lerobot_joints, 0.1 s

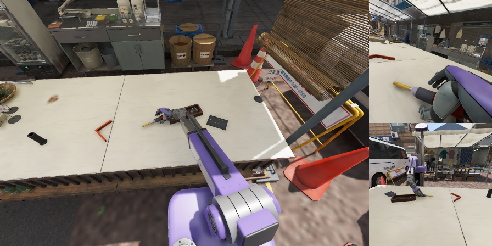R joints -12 67 151 69 -39 -56, 700 297 808, -3 55 -83, 85 45 27, 53, tips 15 14 121, 21 82 123, 4 82 123, -12 83 120, -27 84 106. Torso joints 683. Base. Head -5 54. Camera 29 165 1653, 58 -5 -81, -9 -100 0
{"j1.pos": -12.4, "j2.pos": 67.2, "j3.pos": 150.6, "j4.pos": 69.3, "j5.pos": -39.0, "j6.pos": -55.8, "grip.pos": 57, "thumb_x.pos": 15.1, "thumb_y.pos": 13.7, "thumb_z.pos": 121.5, "index_x.pos": 20.9, "index_y.pos": 81.7, "index_z.pos": 122.7, "middle_x.pos": 4.0, "middle_y.pos": 82.2, "middle_z.pos": 122.8, "ring_x.pos": -12.2, "ring_y.pos": 82.7, "ring_z.pos": 119.6, "little_x.pos": -27.4, "little_y.pos": 84.0, "little_z.pos": 105.8, "t1.pos": 682.9, "forward.pos": 0.0, "left.pos": 0.0, "turn_left.pos": 0.0, "pan.pos": -5.0, "tilt.pos": 54.0}

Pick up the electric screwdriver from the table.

{"j1.pos": -12.5, "j2.pos": 66.1, "j3.pos": 160.9, "j4.pos": 70.5, "j5.pos": -38.5, "j6.pos": -57.3, "grip.pos": 57, "thumb_x.pos": 15.1, "thumb_y.pos": 13.5, "thumb_z.pos": 121.5, "index_x.pos": 20.9, "index_y.pos": 82.0, "index_z.pos": 122.7, "middle_x.pos": 4.0, "middle_y.pos": 82.3, "middle_z.pos": 122.7, "ring_x.pos": -12.2, "ring_y.pos": 83.0, "ring_z.pos": 119.6, "little_x.pos": -27.3, "little_y.pos": 84.3, "little_z.pos": 105.4, "t1.pos": 682.9, "forward.pos": 0.0, "left.pos": -0.1, "turn_left.pos": 0.0, "pan.pos": -5.1, "tilt.pos": 54.0}
